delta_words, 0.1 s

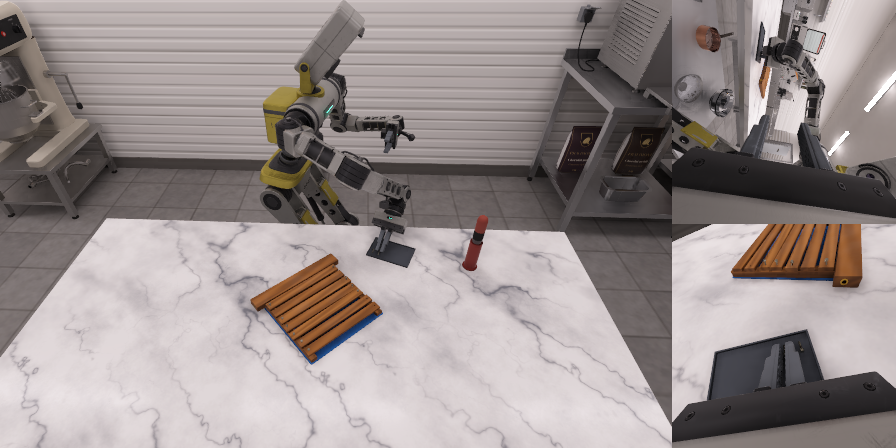R 140 969 993, -36 61 -71, -89 0 45, 6. L 200 847 1479, -32 -1 -95, 0 -100 1, 40. Base. Camera 987, -1 65 76, 100 1 0

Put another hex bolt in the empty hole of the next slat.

R left 1 up 2 tipaway 0 close 6 L right 0 B500500500
